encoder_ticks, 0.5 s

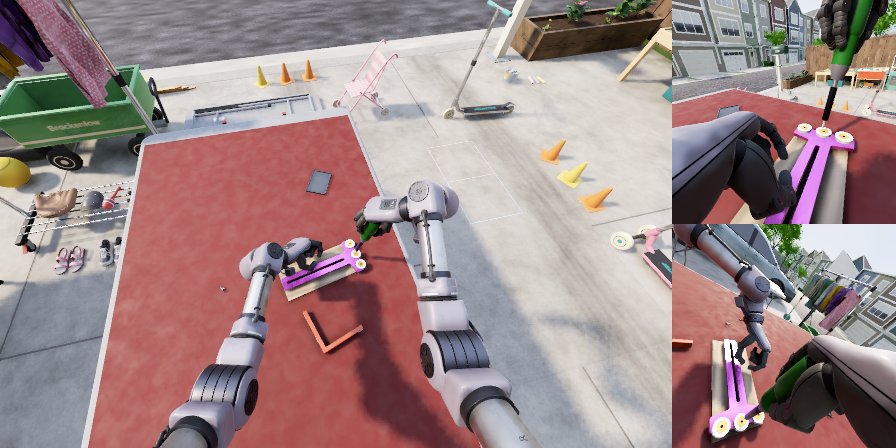R joints 40 -4 66 42 -88 -65, 627 -92 953, 5 20 -98, 28 94 20, 23, tips 14 26 124, 22 64 125, 5 64 125, -12 43 56, -28 40 51. L joints 29 -6 52 45 -52 -29, 606 58 802, -7 -54 -84, -93 33 -13, 5, tips 15 -32 109, 22 -60 109, 5 -43 74, -11 -40 66, -27 -38 60. Torso joints 528. Base. Head 0 58. Camera 229 0 1627, 53 0 -85, 0 -100 0
2503,2003,2803,2529,1044,1306,23,14,26,124,22,64,125,5,64,125,-12,43,56,-28,40,51,2378,1985,2645,2560,1459,1722,5,15,-32,109,22,-60,109,5,-43,74,-11,-40,66,-27,-38,60,528,0,0,2048,2047,2708

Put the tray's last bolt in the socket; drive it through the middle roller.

2491,2000,2808,2520,1056,1293,8,19,57,113,21,47,119,5,50,119,-12,42,56,-27,39,52,2379,1985,2644,2561,1460,1721,5,15,-32,109,22,-60,109,5,-43,74,-11,-40,66,-27,-38,60,529,0,0,2048,2049,2708
